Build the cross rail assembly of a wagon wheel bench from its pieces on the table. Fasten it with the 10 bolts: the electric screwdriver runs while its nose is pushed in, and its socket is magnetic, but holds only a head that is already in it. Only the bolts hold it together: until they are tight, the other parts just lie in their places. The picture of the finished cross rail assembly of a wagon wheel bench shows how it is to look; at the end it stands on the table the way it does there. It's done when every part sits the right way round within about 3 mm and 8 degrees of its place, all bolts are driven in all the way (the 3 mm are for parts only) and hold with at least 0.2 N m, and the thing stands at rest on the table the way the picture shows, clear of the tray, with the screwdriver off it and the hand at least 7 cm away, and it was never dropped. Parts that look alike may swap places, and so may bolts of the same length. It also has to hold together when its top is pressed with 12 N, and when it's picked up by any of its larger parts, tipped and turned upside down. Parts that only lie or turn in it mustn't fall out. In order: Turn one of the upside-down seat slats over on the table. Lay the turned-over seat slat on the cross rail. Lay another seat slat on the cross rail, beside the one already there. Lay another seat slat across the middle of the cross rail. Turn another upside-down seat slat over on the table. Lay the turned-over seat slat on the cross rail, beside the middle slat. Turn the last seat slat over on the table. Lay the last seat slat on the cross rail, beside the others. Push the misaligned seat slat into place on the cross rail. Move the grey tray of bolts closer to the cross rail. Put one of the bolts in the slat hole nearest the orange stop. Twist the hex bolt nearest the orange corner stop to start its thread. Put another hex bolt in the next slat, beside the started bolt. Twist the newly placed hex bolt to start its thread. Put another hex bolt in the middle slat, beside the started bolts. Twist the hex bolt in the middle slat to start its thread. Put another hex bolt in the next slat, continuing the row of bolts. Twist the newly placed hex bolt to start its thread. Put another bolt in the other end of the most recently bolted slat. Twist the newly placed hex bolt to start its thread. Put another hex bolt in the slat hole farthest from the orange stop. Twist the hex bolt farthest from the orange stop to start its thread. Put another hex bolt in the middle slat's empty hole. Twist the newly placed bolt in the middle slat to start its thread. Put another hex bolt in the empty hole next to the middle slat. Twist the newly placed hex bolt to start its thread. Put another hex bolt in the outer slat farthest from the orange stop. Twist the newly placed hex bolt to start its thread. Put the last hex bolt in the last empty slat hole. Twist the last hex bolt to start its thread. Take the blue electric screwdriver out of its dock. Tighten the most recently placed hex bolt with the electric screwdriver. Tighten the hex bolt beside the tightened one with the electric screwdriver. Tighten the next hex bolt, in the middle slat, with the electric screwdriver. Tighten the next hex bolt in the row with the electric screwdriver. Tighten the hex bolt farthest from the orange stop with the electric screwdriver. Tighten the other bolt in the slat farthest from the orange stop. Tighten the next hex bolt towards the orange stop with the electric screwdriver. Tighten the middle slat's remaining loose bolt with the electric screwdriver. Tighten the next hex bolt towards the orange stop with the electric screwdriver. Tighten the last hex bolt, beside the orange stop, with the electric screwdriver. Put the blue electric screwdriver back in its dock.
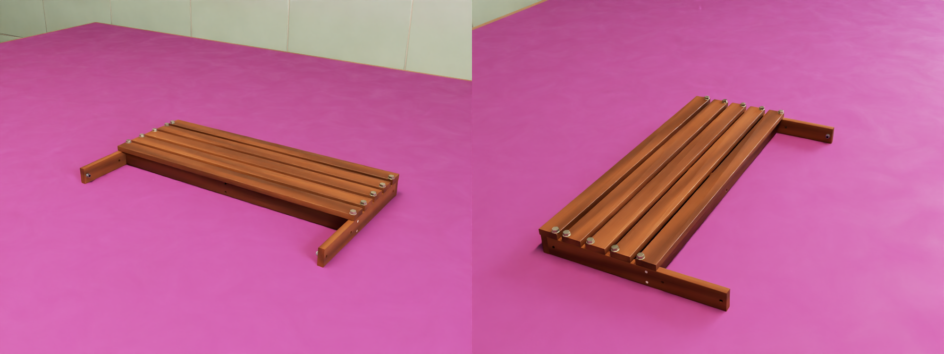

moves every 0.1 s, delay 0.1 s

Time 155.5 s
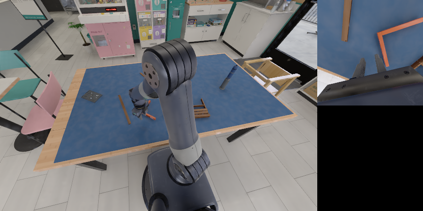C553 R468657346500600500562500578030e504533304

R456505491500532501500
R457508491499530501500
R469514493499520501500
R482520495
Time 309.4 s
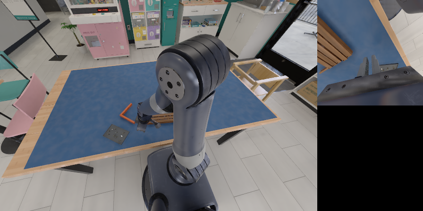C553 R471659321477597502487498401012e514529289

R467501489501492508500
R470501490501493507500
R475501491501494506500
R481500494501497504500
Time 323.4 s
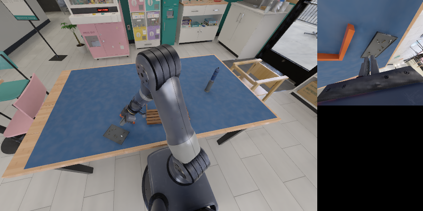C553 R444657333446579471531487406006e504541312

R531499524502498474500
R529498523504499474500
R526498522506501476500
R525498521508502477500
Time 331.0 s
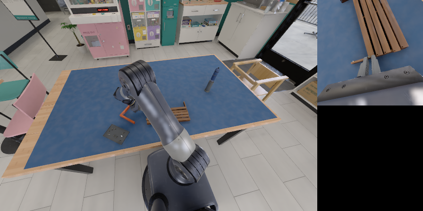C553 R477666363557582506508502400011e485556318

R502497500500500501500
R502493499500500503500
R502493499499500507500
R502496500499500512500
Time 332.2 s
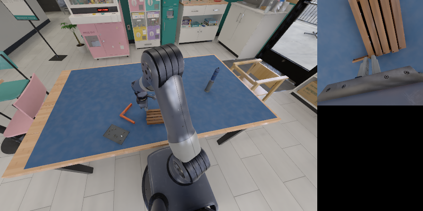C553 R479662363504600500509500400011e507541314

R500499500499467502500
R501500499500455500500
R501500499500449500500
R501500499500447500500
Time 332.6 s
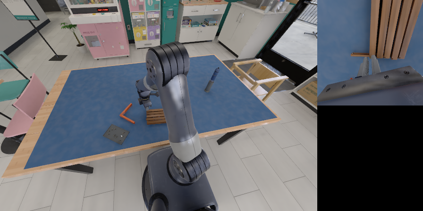C553 R479662363500600500559500420011e507541314

R501500499500446500500
R501500499501446500500
R500500500501446500500
R500500500500447499500
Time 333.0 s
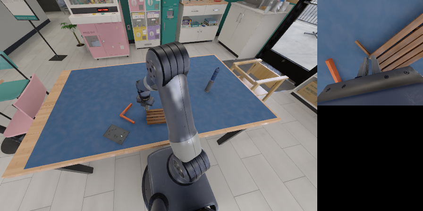C553 R479662363500600500599500488011e507541314

R501500500500446499500
R501499499500447500500
R501499499500447500500
R501500500501446500500
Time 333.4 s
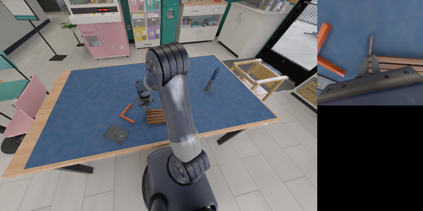C553 R479662363500600499577500564011e507541314

R501501500501447500500
R501500500500447500500
R501500500500447500500
R501500500500446500500
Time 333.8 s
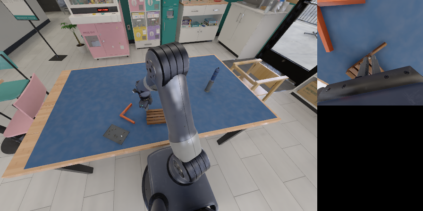C553 R479663363500600500507500600011e507541314

R501500499500447500500
R500500499501447500500
R500500499501446500500
R501499500500446500500
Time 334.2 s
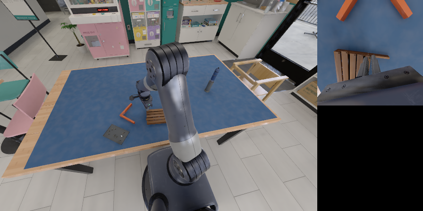C553 R479663363500600500432500574011e507541314

R501499500500447500500
R501500500501446500500
R501500499501452500500
R501499499500462500500
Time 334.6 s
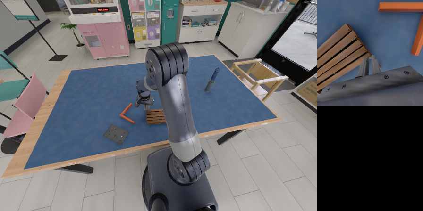C553 R479663363500600500400500502011e507541315

R500499499500475500500
hold
R501500500500498500500
hold
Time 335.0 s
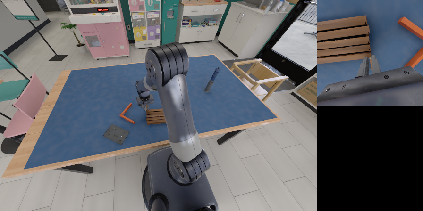C553 R479663363500600500404500472011e507541315

hold
R501499499
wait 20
R500500499501500501500
R500501499503500503500
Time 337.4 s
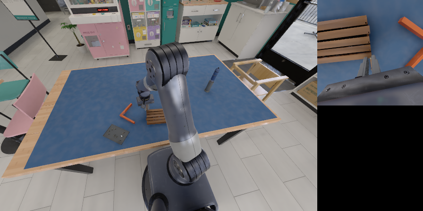C553 R479663363500600500404500473011e507541314

R500502499506500504500
R500502500506500505500
R500502499505500504500
R501501499503500502500
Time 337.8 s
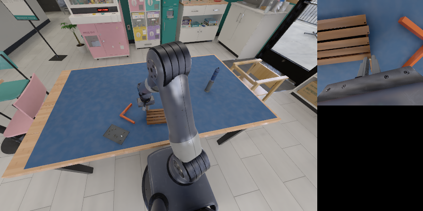C553 R479664363494600507404496472011e509540313

hold
hold
R501500500500500500496
hold
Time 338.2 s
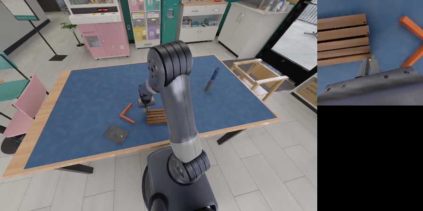C553 R479665363493599509404496472011e509539313

R501499500500500500497
R501499499500500500497
hold
R500500500498500499500
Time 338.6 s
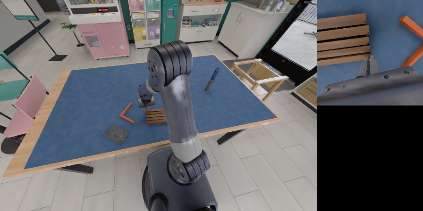C553 R479665363493599509404496472006e509539313

R500501500496500497500
R500502500494500495500
R500502500494502495500
R500502501496512497500
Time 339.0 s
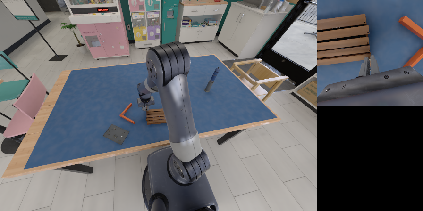C553 R479665363499600502404499473006e507541315

R500502501498524500500
R500502501500538501500
R500502500500550500500
R500502500500554500500
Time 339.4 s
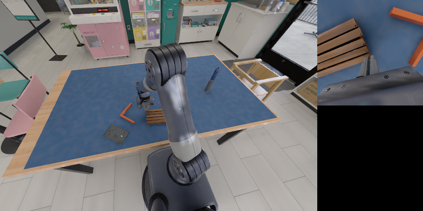C553 R479665363500600499401500517006e506542316

R500502500500554500500
R501502499500555500500
R501502499500554500500
R501502500500554500500
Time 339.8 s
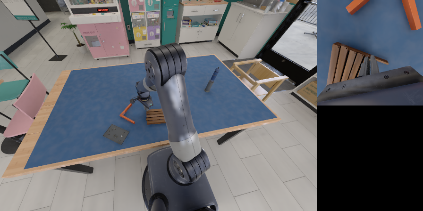C553 R479665363500600499445501583006e506542316

R501502500500555500500
R501502500500555500500
R501502500500554500500
R501502500500554500500
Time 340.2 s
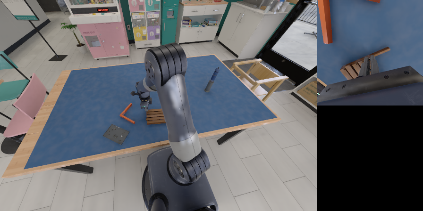C553 R479665363500600500525500597006e506542316

R501502500500554500500
R501502499500554500500
R501502499500555501500
R501502499500555501500
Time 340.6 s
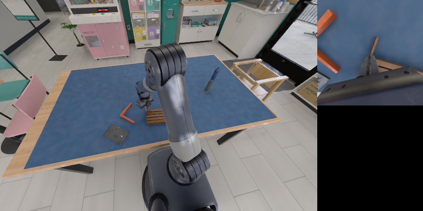C553 R479665363500600500587500549006e506542316

R501502499499554500500
R501502499499554500500
R501502499500555500500
R501502499500556500500
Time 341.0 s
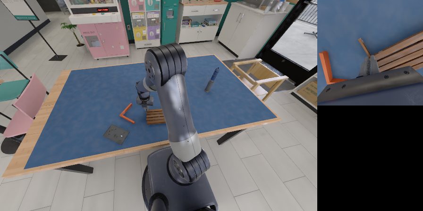C553 R479665363500600500595500470006e506542316

R501502499500555501500
R501502499500554501500
R500502499499555500500
R500502499499554500500
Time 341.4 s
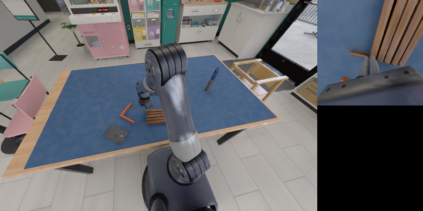C553 R479665363500600500542500409006e506542316

R500502499500554500500
R500502500500553500500
R500502500500553501500
R500502500500546501500
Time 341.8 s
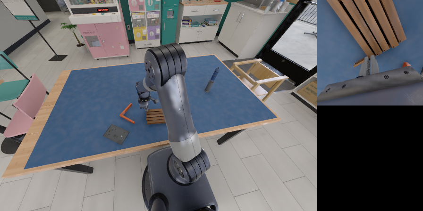C553 R479665363501600499464500407006e506542316

R500502500500536500500
R500501500500520500500
hold
R500500500
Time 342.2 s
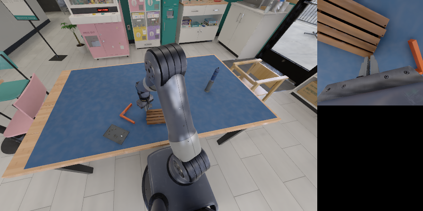C553 R479665363501600499428500430006e506542316

hold
hold
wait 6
R500500500500500501505
hold
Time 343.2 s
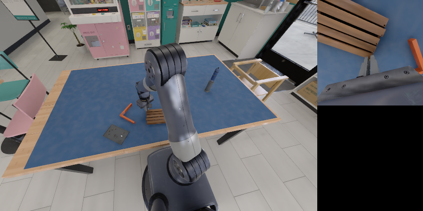C553 R479665363500600499428500430011e506542316

hold
R501500499501493500500
R501499499501481500500
R501499499500467500500
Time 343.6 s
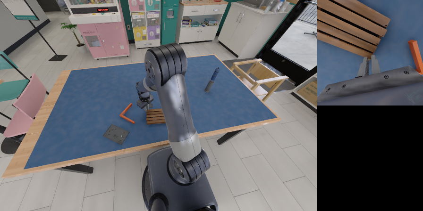C553 R479665363500600500438500422011e506542315

R501499499500454500500
R501500500500448500500
R501499500501445500500
R501499500501446500500
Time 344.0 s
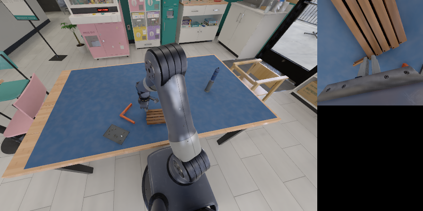C553 R479665363500600500510500400011e506542316

R501499499500447500500
R501500499500445499500
R501500500501445500500
R501499500500446500500
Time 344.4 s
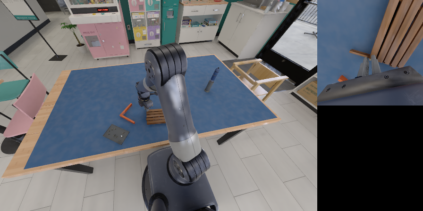C553 R479665363500600500580500439011e506542315

R501499499500446500500
R500500499500446500500
R500499499501446500500
R501499500501446500500
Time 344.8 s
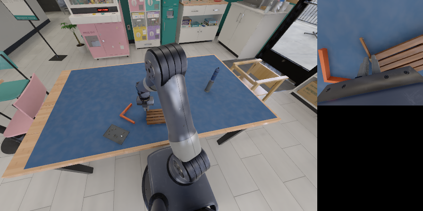C553 R479665363500600500599500517011e506542315

R501499500500446500500
R501500499500446499500
R501500499501446500500
R500499499500445500500
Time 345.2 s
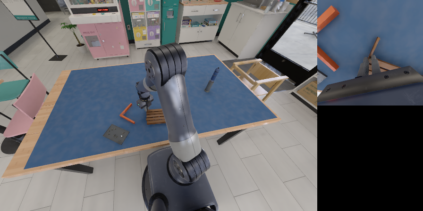C553 R479665363500600500554500584011e506542315

R500499500500446500500
R501500500501453500500
R501500500501460500500
R501499499500474500500
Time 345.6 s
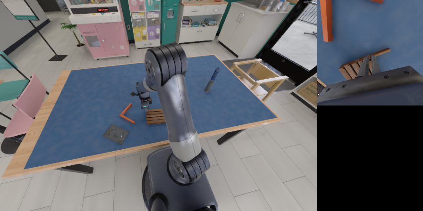C553 R479665363500600500485500599011e506542315

R501499499500489500500
hold
R500500500500500500496
hold
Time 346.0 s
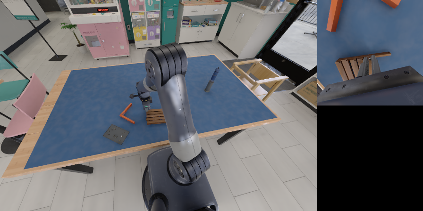C553 R479665363500600500476500597009e506542316

R501500499500501500497
R501499499
R501499499500500500497
R501500500
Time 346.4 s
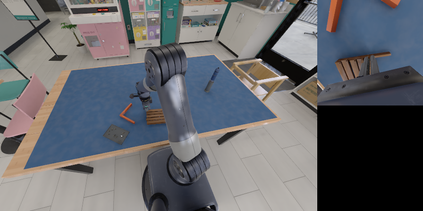C553 R479665363500600500476500597006e506542315

R501501500
R501501500500507500500
R501501500500519500500
R501501500500533500500
R501501500500546500500
